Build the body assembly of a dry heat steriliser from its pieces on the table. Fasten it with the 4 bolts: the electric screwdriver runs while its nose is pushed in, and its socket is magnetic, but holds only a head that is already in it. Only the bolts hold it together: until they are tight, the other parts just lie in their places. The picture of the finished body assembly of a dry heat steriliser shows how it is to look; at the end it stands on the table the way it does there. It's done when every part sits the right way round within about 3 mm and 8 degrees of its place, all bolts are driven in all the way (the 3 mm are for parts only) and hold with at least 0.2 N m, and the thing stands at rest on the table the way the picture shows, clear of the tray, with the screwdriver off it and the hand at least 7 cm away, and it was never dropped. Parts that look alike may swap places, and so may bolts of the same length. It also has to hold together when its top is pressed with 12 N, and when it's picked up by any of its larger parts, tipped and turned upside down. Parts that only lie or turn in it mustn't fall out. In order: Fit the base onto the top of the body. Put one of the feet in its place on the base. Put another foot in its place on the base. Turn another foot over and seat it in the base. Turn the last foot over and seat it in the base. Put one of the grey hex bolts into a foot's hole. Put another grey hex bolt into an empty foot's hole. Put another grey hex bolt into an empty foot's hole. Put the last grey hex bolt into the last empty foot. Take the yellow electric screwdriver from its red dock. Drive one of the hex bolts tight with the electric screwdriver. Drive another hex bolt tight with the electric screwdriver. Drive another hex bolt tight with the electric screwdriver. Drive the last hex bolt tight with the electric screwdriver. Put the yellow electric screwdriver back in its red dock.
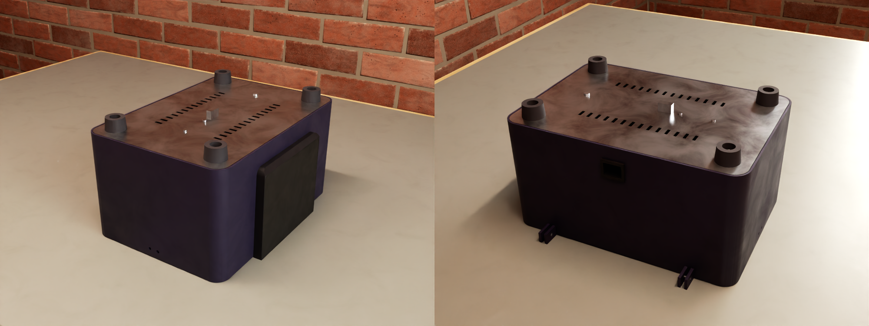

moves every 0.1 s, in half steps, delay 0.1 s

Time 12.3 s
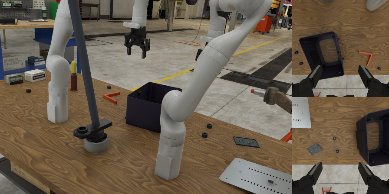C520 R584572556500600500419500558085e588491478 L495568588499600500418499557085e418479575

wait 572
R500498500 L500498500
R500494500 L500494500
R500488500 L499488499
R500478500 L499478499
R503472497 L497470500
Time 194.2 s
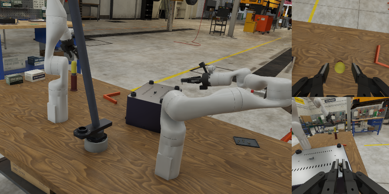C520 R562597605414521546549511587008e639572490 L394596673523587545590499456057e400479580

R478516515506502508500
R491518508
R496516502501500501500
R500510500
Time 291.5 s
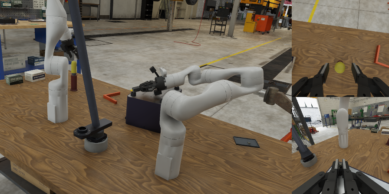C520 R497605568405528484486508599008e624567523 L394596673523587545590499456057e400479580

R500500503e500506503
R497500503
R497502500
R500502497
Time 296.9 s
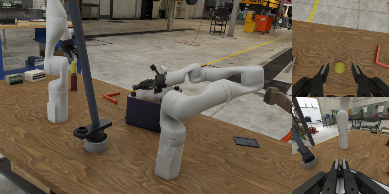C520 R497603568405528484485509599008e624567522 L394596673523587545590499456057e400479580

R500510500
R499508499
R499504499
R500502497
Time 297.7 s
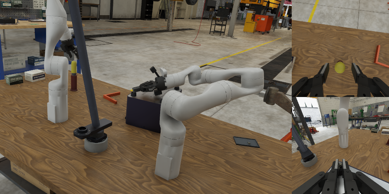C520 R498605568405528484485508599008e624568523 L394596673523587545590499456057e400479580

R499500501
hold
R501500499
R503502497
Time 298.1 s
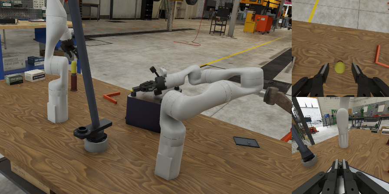C520 R497605568405528484485509599008e624568523 L394596673523587545590499456057e400479580

R501504499
hold
hold
hold
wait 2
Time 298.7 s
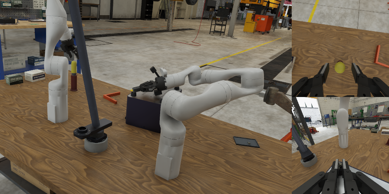C520 R498605568405528484486508599008e624568522 L394596673523587545590499456057e400479580

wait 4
R501500501
R502496504
hold
hold
R497502500
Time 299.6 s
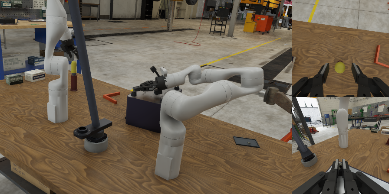C520 R498605568405528484485509599008e624568523 L394596673523587545590499456057e400479580

R497504500
R500504497
R504502498
hold
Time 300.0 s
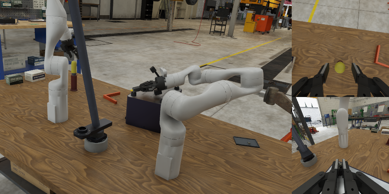C520 R498605568405528484486508599008e624568523 L394596673523587545590499456057e400479580

R503502503
R500502503
R499502501
hold
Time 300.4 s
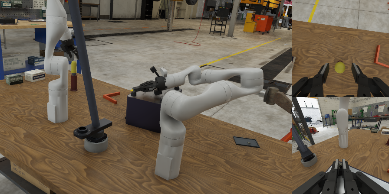C520 R498605568405528483485509599008e624568523 L394596673523587545590499456057e400479580

R500502497
hold
R500506497
hold
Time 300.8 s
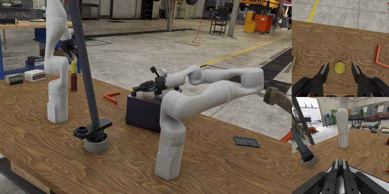C520 R498605568405528484486508599008e624568522 L394596673523587545590499456057e400479580

hold
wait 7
R499500499
R499494499
hold
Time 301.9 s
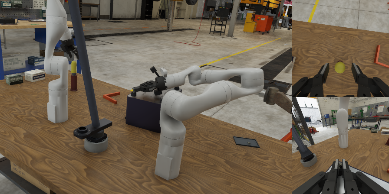C520 R498605568405528484486509599008e624568523 L394596673523587545590499456057e400479580

R499498501
hold
R500504500
hold
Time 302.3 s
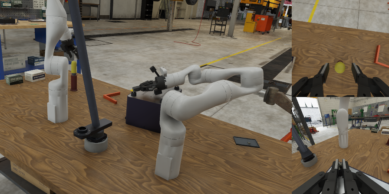C520 R498605568405528484485509599008e624568523 L394596673523587545590499456057e400479580

R503504497
R503504500
R500502503
hold
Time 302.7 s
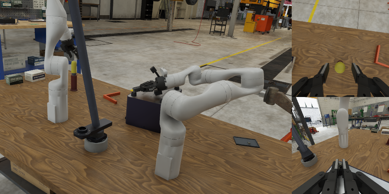C520 R498605568405528484485509599008e624568523 L394596673523587545590499456057e400479580

R496500499
R498500496
R502500494
R505502497
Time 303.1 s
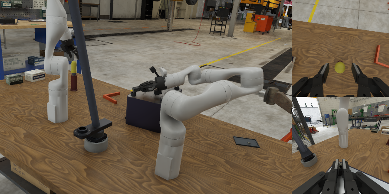C520 R498605568405528484486509599008e624568522 L394596673523587545590499456057e400479580

R501504499
hold
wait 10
R500500500
R500494500
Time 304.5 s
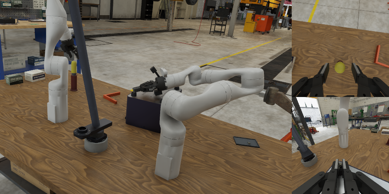C520 R498605568405528484486508599008e624568522 L394596673523587545590499456057e400479580

R500488500
R497482500
R497484500
R499486499
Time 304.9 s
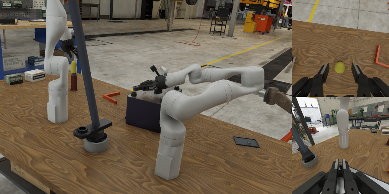C520 R498603568405528484486509599008e624566522 L394596673523587545590499456057e400479580

R500490500
R501494501
R501496501
hold
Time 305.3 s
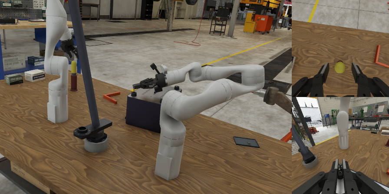C520 R498601568405528484485509599008e624565522 L394596673523587545590499456057e400479580

R500500500
hold
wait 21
R500502500
R501506499
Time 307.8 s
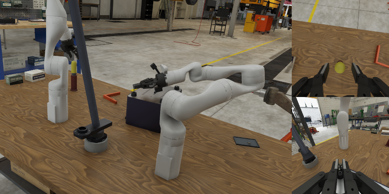C520 R498601568405528484485509599008e624565522 L394596673523587545590499456057e400479580

R501512499
R501514499
R499514499
R499512499
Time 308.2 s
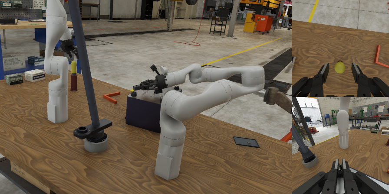C520 R498604567405528484486509599008e624567522 L394596673523587545590499456057e400479580

R499510499
R499506501
R499504501
hold
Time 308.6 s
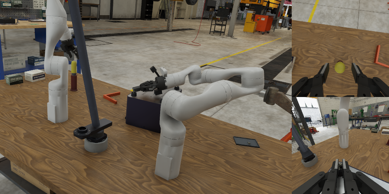C520 R498605567405528483485509599008e624568522 L394596673523587545590499456057e400479580

R499504499
R501504499
R503504500
R503504503
hold
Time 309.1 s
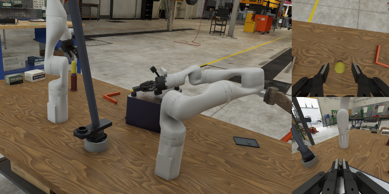C520 R498605567405527483485508599008e624568522 L394596673523587545590499456057e400479580

R499504501
hold
R499506499
R499508499
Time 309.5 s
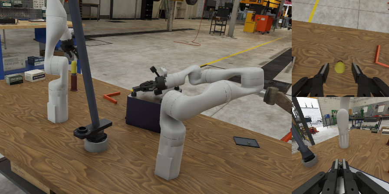C520 R498605567405528484485509599008e624568522 L394596673523587545590499456057e400479580

hold
hold
R499508499
hold
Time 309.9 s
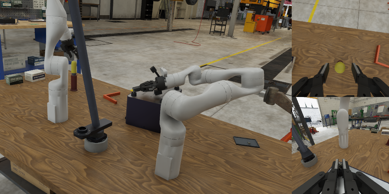C520 R498605568405527484486508599008e624568522 L394596673523587545590499456057e400479580

hold
hold
hold
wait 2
R500502500
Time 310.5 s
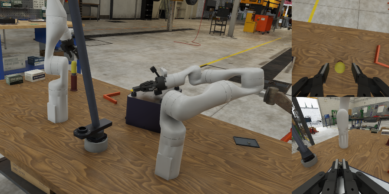C520 R498605568405527484486508599008e624568522 L394596673523587545590499456057e400479580

R501496501
hold
R500498500
R499504501
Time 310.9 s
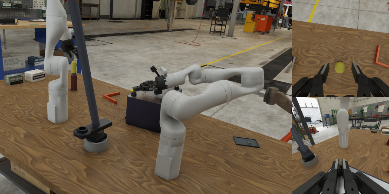C520 R498605568405528484485509599008e624567522 L394596673523587545590499456057e400479580

hold
R499502499
R498502496
R503502497
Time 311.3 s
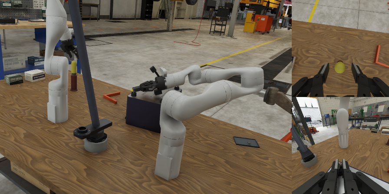C520 R498605568405528484486508599008e624568522 L394596673523587545590499456057e400479580

R504502498
R501502501
R500500503
R497500503
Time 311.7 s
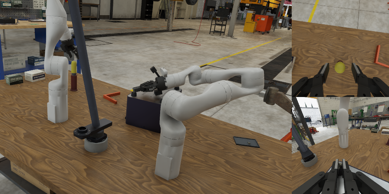C520 R498605568405528484485509599008e624568522 L394596673523587545590499456057e400479580

R496500499
R496502499
R499504499
hold
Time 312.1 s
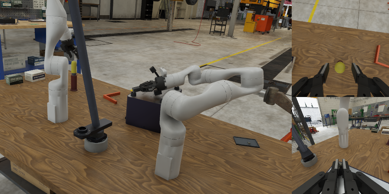C520 R497605568405528484485508599008e624568523 L394596673523587545590499456057e400479580

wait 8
R500502500
R503496500
R504496501
hold
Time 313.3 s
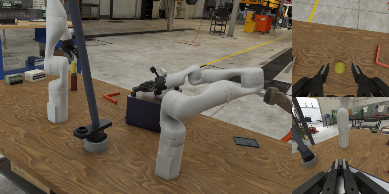C520 R498605568405528484486509599008e624568522 L394596673523587545590499456057e400479580

R501502501
R499504501
hold
R499504499
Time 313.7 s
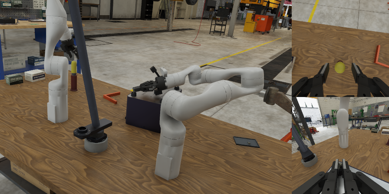C520 R498605568405528484485509599008e624568522 L394596673523587545590499456057e400479580

R500500497
R503500497
R503500500
R502500504
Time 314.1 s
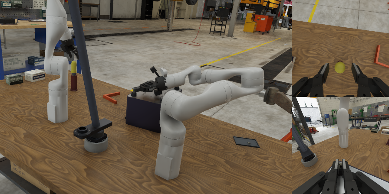C520 R498605568405528484485509599008e624568522 L394596673523587545590499456057e400479580

hold
R497500500
R497502497
R497504497
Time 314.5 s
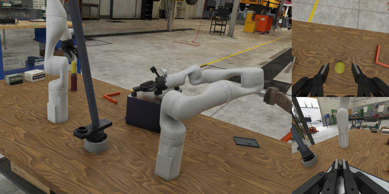C520 R498605568405528484485509599008e624568522 L394596673523587545590499456057e400479580

R499506499
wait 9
R499504499
R499500499
R497496497
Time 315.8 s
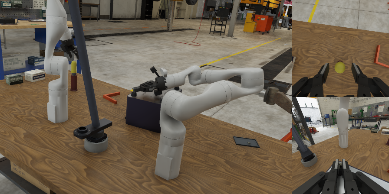C520 R498605568405528484486508599008e624568522 L394596673523587545590499456057e400479580

R497490497
R499484499
R501484501
R501486501
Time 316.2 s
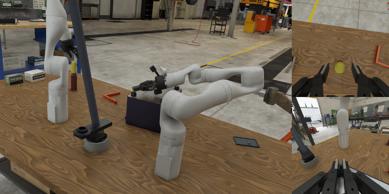C520 R497603568405528484485509599008e624566522 L394596673523587545590499456057e400479580

R501490501
R500492500
hold
hold
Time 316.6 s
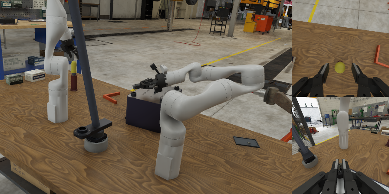C520 R498601568405528484485509599008e624565522 L394596673523587545590499456057e400479580

hold
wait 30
R500506500
R499512501
R499516501
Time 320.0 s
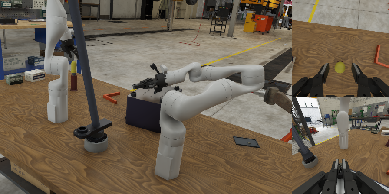C520 R498602568405528484485509599008e624566522 L394596673523587545590499456057e400479580

R499514501
R500512500
R500510500
R501506501
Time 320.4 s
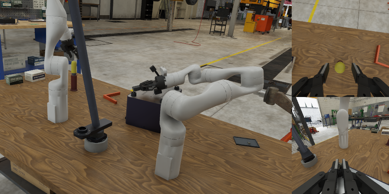C520 R497605568405528484485509599008e624568523 L394596673523587545590499456057e400479580

R501504501
hold
R500504500
R501504499
R503504497
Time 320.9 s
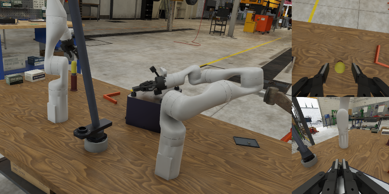C520 R497605568405528484485508599008e624568523 L394596673523587545590499456057e400479580

R504504498
R504504501
R501504501
R500504503
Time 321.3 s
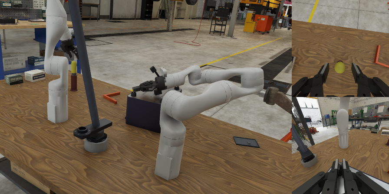C520 R497605568405527483485509599008e624568523 L394596673523587545590499456057e400479580

R499506501
R499508501
hold
hold
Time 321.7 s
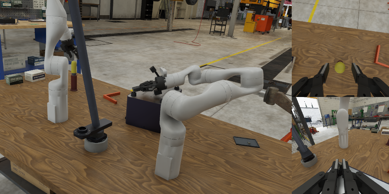C520 R497605568405527484485508599008e624568523 L394596673523587545590499456057e400479580

hold
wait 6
R501504499
R501500499
hold
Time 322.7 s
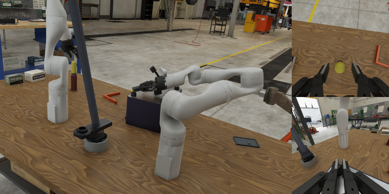C520 R497605568405527484485508599008e624568523 L394596673523587545590499456057e400479580

R501502499
R503502500
R504502501
R501502501
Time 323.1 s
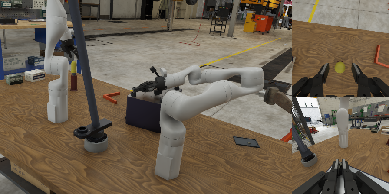C520 R498605568405528484485509599008e624568522 L394596673523587545590499456057e400479580

R499502501
R497502500
R499502499
R500502497
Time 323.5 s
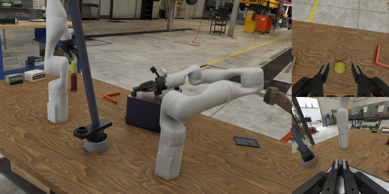C520 R498605568405528484485509599008e624568522 L394596673523587545590499456057e400479580

R503502500
R501502501
R499502501
hold
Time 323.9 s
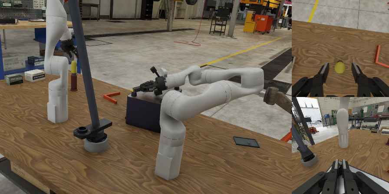C520 R498605568405528484485508599008e624568522 L394596673523587545590499456057e400479580

R499506501
hold
hold
hold
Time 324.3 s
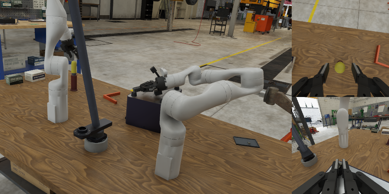C520 R498606568405527483485509599008e624568522 L394596673523587545590499456057e400479580

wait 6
R499504501
R500498503
hold
hold
R500502500
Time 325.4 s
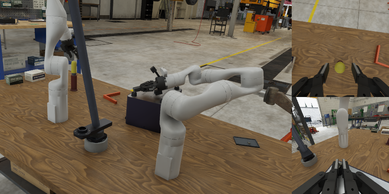C520 R498605568405528484485509599008e624568523 L394596673523587545590499456057e400479580

R501502501
R500504503
R499504501
R497502500
R499502499
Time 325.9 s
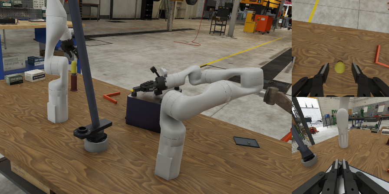C520 R498606568405528483485509599008e624568523 L394596673523587545590499456057e400479580

R500502497
R503502500
R501502501
R499504501
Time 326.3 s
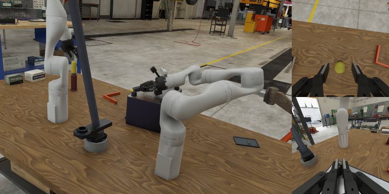C520 R498605568405528484485508599008e624568523 L394596673523587545590499456057e400479580

R497504503
R497506503
R497508503
hold
